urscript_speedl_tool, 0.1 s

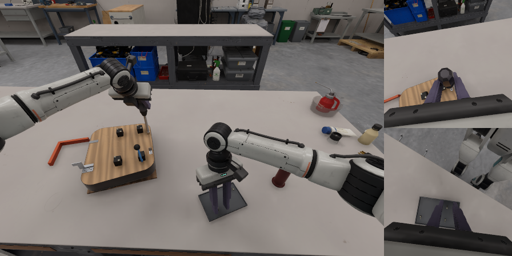R 93 552 249, 10 96 -26, -93 0 -36, 30. L -202 392 594, 2 80 61, 100 0 -3, 31. Base. Camera 598, 0 65 76, 100 0 0

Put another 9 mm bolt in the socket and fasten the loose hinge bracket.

speedl(in_tool([-0.003, 0.001, 0.011, 0.02, -0.05, 0.00]), a=5) # right
rq_move(236) # right
speedl(in_tool([-0.006, 0.004, 0.009, 0.00, 0.00, 0.00]), a=5) # left
rq_move(213) # left
set_base([0.000, 0.000, 0.00])
